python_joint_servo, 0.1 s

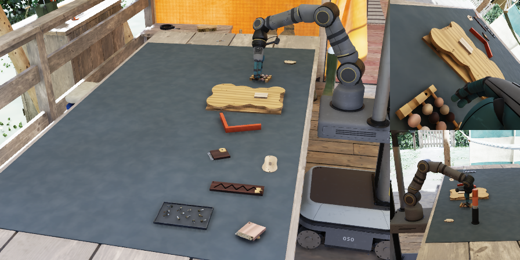R joints 12 21 -7 92 38 82 -117, 456 -24 30, 0 0 -100, 5 100 0, 67, tips 13 -1 105, 20 79 106, 5 80 105. Torso joints 308. Base. Camera 171 2074 831, 24 -85 -46, -97 -25 -4
arm.servo_j([0.212, 0.360, -0.127, 1.598, 0.670, 1.432, -2.036])
arm.gripper.move(0.067)
arm.move_thumb(0.013, -0.001, 0.105)
arm.move_index(0.020, 0.079, 0.106)
arm.move_middle(0.005, 0.080, 0.105)
torso.move(0.308)
base.move(0.000, 0.000, 0.000)

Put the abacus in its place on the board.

arm.servo_j([0.213, 0.359, -0.124, 1.643, 0.672, 1.399, -2.062])
arm.gripper.move(0.068)
